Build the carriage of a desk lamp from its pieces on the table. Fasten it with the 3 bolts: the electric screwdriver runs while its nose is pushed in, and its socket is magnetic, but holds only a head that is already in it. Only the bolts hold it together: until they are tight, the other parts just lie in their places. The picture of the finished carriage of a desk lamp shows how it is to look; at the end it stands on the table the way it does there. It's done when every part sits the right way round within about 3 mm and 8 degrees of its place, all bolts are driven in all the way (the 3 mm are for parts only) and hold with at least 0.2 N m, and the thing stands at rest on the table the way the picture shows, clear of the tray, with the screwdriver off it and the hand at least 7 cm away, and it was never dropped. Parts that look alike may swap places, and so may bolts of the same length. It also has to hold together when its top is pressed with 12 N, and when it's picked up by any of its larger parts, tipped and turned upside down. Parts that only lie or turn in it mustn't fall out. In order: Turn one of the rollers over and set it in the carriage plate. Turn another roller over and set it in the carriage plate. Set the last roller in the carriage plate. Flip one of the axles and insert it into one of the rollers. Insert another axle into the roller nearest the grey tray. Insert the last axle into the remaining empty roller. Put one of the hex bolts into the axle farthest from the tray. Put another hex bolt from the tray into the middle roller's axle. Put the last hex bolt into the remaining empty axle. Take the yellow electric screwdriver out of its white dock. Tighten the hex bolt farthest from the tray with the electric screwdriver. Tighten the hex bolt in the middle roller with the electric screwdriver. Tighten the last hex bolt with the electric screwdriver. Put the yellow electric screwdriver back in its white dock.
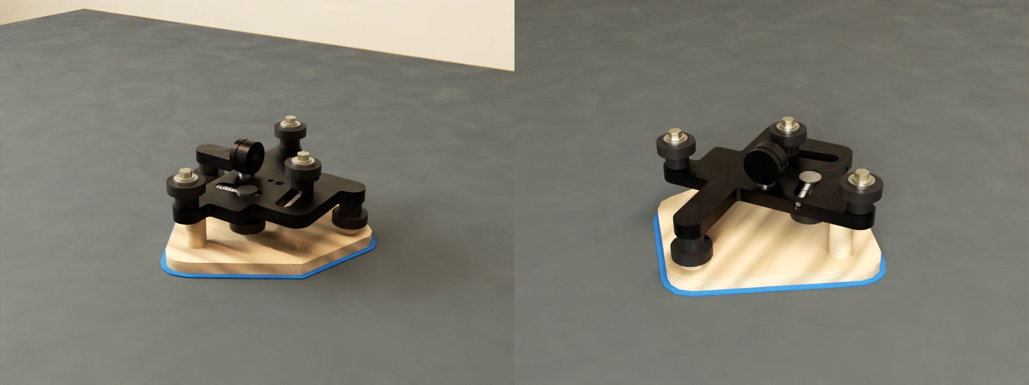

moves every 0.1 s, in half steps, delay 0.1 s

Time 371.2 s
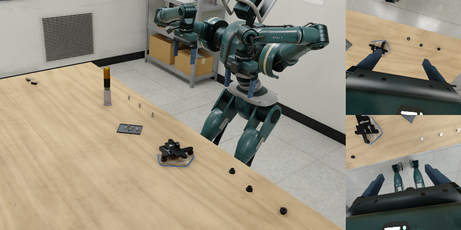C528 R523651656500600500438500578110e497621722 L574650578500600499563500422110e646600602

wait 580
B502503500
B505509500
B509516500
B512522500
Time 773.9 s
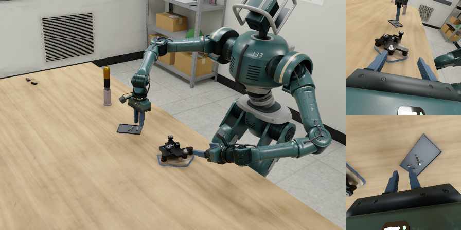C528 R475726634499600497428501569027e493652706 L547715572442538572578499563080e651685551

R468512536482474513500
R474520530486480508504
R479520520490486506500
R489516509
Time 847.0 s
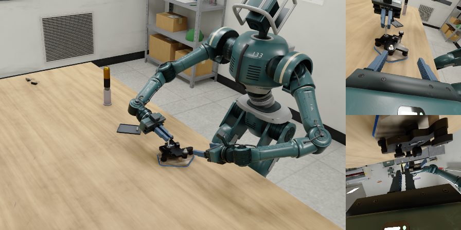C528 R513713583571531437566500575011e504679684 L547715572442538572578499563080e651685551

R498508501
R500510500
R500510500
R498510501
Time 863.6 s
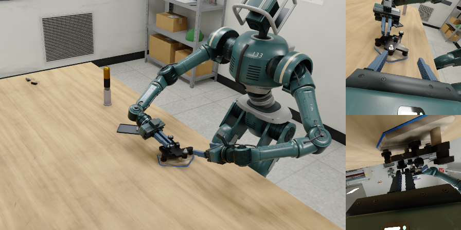C528 R512720583571531437566500575012e507682682 L547715572442538572578499563080e651685551

hold
hold
hold
R498498501
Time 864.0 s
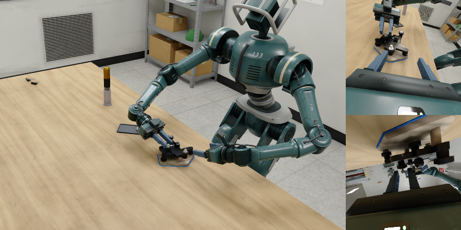C528 R512720583571531437566500575024e507682682 L547715572442538572578499563080e651685551

R498492501
R496486505502502503500
R494480506506506506500
R489478509512510511500
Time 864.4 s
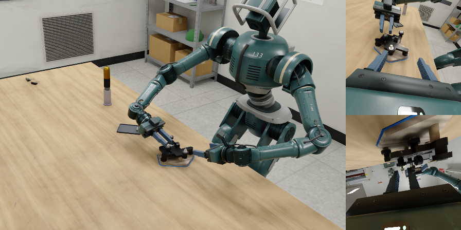C528 R512717584569534437568500574024e505680685 L547715572442538572578499563080e651685551

R485478514515514517500
R479486523519516519500
R474494530522518519500
R471502537523518521500
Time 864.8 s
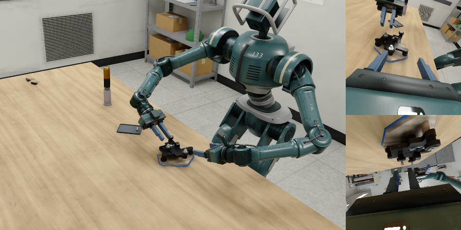C528 R508714588559549435574500567024e500675692 L547715572442538572578499563080e651685551

R470508542524518520504
R469512545526520519500
R469514545526520519497
R468514543528518518500
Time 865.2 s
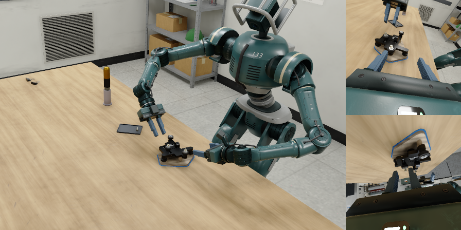C528 R502716597541567439583500556026e496666701 L547715572442538572578499563080e651685551

R468514543528518515500e490450514
R468512543528518515500
R468512543528518515500
R467512545530518514500
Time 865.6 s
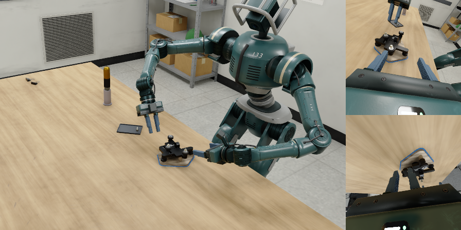C528 R496719606525583449590500544025e494656705 L547715572442538572578499563080e651685551

R467512545530520514505
R468512543531520511500
R468514543532518510497
R467512542532518510500
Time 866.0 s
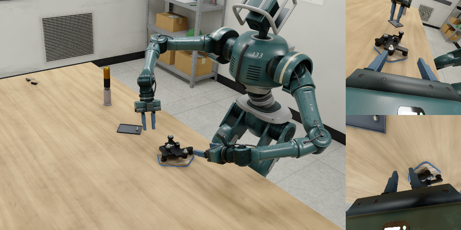C528 R489721615511594466595500531030e493649705 L547715572442538572578500563080e651685551

R468512543531518509500
R468512543531518509500
R468514546533520508500
R468514543532520506500
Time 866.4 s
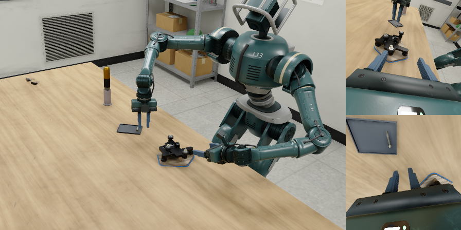C528 R482724625502599488598501518026e493646702 L547715572442538572578499563080e651685551

R468514543531518504505
R469514541530516503500
R474518538527516502500
R480522529523512502497
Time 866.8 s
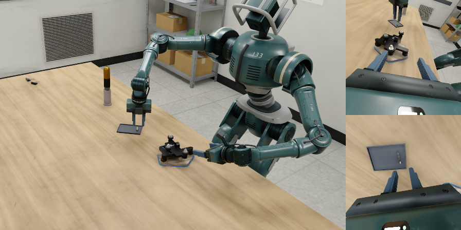C528 R475727634499599510600500505031e494646697 L547715572442538572578499563080e651685551

R485522521517508501500
R491516513510506501500
R496512505
R498508501
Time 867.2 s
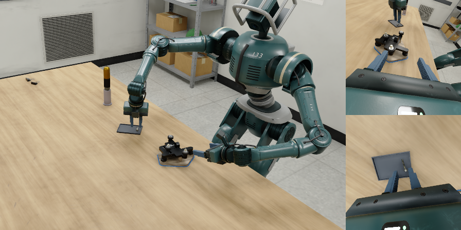C528 R473731638500598521600501499028e495648692 L547715572442538572578499563080e651685551

hold
hold
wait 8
R500502500
hold
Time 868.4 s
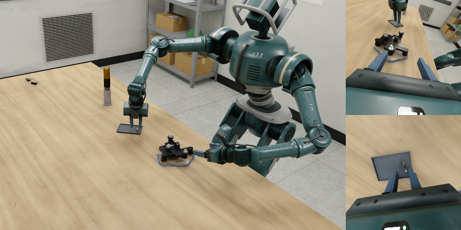C528 R473732638499598521600501499028e495648692 L547715572442538572578499563080e651685551

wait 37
R501502502500502500500
R500508504500504500500
R500510504
R499510503500502500500
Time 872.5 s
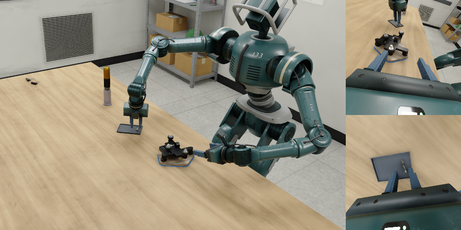C528 R473733638500598521600501498028e495649692 L547715572442538572578499563080e651685551

R500510500
R500510500
R500510500
R500508500
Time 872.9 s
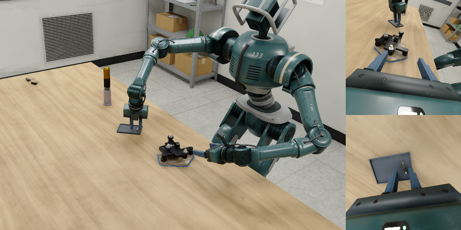C528 R473735638500598520600501497028e495650692 L547715572442538572578499563080e651685551

R500506500
hold
hold
R500500500500500500494
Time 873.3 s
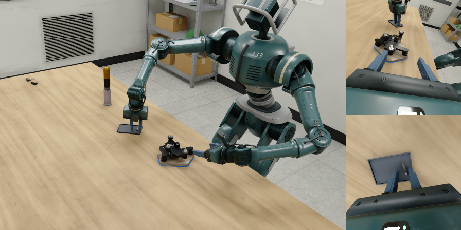C528 R473736638500598521600501497028e495651691 L547715572442538572578499563080e651685551

hold
hold
hold
R500500500500500500493
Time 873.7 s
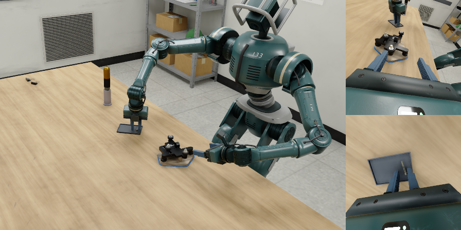C528 R473736638500598521600501497022e495651691 L547715572442538572578499563080e651685551

hold
hold
hold
hold
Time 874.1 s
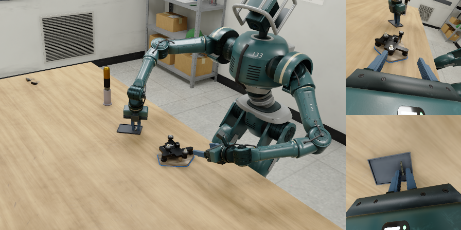C528 R473736638500598521600501497015e495651691 L547715572442538572578499563080e651685551

hold
R500502500
R500506500
hold
R500506500
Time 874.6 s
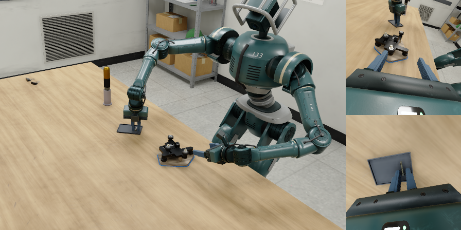C528 R473737638500598521600501497015e495651691 L547715572442538572578499563080e651685551

R500506500
R500506500
R500506500
R500500500
hold
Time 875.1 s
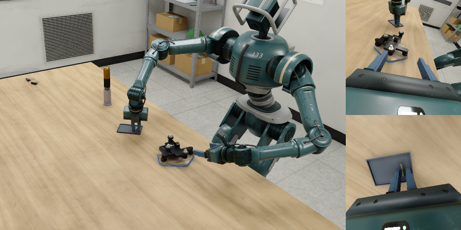C528 R473737638500598521600501497015e495652691 L547715572442538572578500563080e651685551

hold
hold
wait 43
R497500499
R497500499500500500485
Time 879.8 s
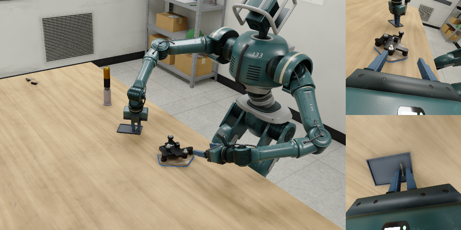C528 R473737638500598521600501497015e495652691 L547715572442538572578499563080e651685551

hold
hold
hold
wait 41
R500498500497498499500
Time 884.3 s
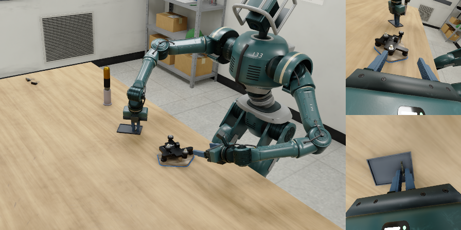C528 R472737638500598521600501497011e495652691 L547715572442538572578499563080e651685551

R500494500493496500500
R500488500487494501500
R500484500481492500500
R501480497473488498500
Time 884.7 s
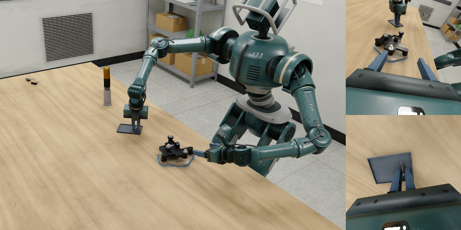C528 R473736638499599514600501500011e494651694 L547715572442538572578499563080e651685551

R505478497468484499500
R512476493466484498500
R518474484465484496500
R527476476466484495500
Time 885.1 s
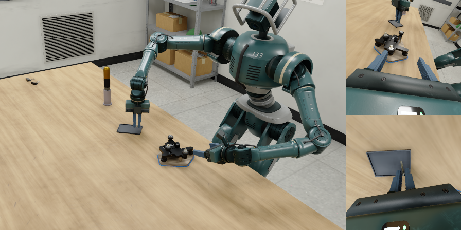C528 R474731637500600491599501511011e493649707 L547715572442538572578499563080e651685551

R539478471466484495500
R544478468465484493500
R544478468467482492500
R543478466466482491500
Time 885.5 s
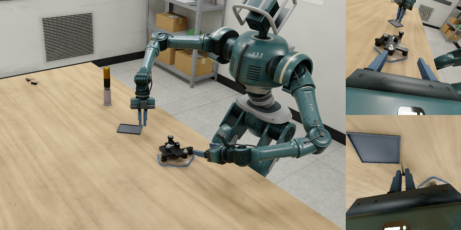C528 R482726631506594467597502522011e494650717 L547715572442538572578499563080e651685551

R543478466468482490500
R542478469468484490500
R544478468468484490500
R544478468466482488500
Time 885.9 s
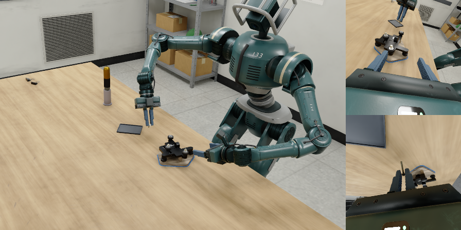C528 R491721624517583447594502534011e495653723 L547715572442538572578499563080e651685551

R543478466468482487500
R541478467470484486500
R543478466469482484500
R543478466469482484500
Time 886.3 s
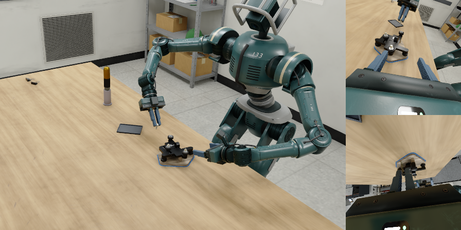C528 R500717617532567433589503545011e496659725 L547715572442538572578499563080e651685551

R543478466471482483500
R544478468471482483500e507538484
R542480469471484483500
R538484469476486484500
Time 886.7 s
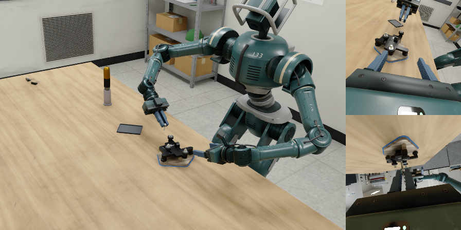C528 R509712610548547426583503555011e498668722 L547715572442538572578499563080e651685551

R530492476480488487500
R521502485485490491500
R513510490490494492500
R507510493
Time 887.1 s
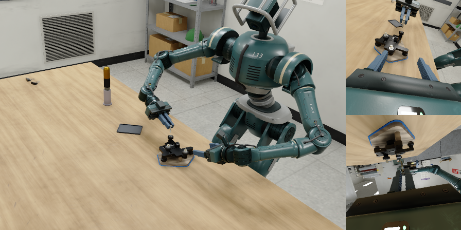C528 R514711605557532425579504562011e500676718 L547715572442538572578499563080e651685551

R503510498
hold
R500504500
hold
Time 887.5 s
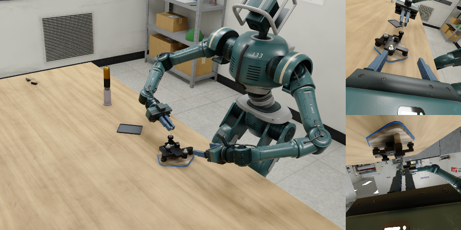C528 R515713604558531424579504562011e500678717 L547715572442538572578499563080e651685551

R500502500
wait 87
R498502501
R498504501
R498506501
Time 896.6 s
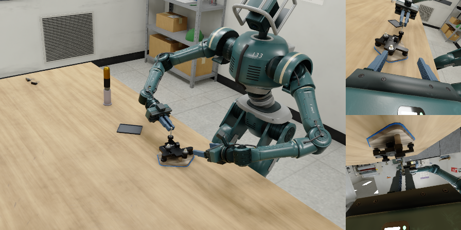C528 R515713605558531425578504562011e500678717 L547715572442538572578499563080e651685551

R500506500
R500508500
R500508500
R500508500
